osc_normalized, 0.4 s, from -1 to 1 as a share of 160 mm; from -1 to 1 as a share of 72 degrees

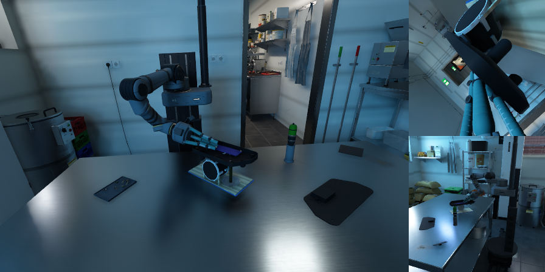R 480 174 139, 43 87 -24, -11 -22 -97, 18. Base. Camera 1294 107 512, -93 3 -37, 5 100 -5

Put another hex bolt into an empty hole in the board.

[0.010, -0.017, 0.051, 0.000, 0.000, 0.000, 0.72, 0.000, 0.000, 0.000]
